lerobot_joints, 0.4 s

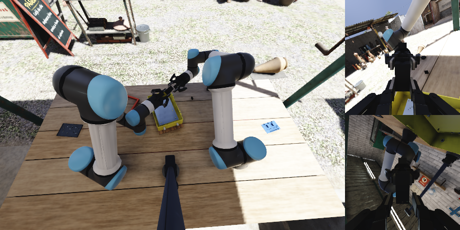R joints 8 46 73 11 42 -40, 473 -44 219, -74 64 21, -66 -62 -43, 41. L joints 29 28 141 246 78 -29, 438 5 202, 74 -64 -21, -66 -62 -43, 27. Camera -94 -4 847, 50 -3 -87, -6 -100 0
{"right_j1.pos": 8.4, "right_j2.pos": 46.5, "right_j3.pos": 73.1, "right_j4.pos": 11.2, "right_j5.pos": 42.3, "right_j6.pos": -39.8, "right_grip.pos": 48, "left_j1.pos": 28.6, "left_j2.pos": 28.0, "left_j3.pos": 140.6, "left_j4.pos": 246.4, "left_j5.pos": 78.1, "left_j6.pos": -28.6, "left_grip.pos": 32}

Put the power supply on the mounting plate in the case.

{"right_j1.pos": 6.5, "right_j2.pos": 46.7, "right_j3.pos": 70.4, "right_j4.pos": 20.5, "right_j5.pos": 52.5, "right_j6.pos": -34.5, "right_grip.pos": 32, "left_j1.pos": 27.8, "left_j2.pos": 26.5, "left_j3.pos": 141.5, "left_j4.pos": 242.9, "left_j5.pos": 78.0, "left_j6.pos": -29.7, "left_grip.pos": 2}
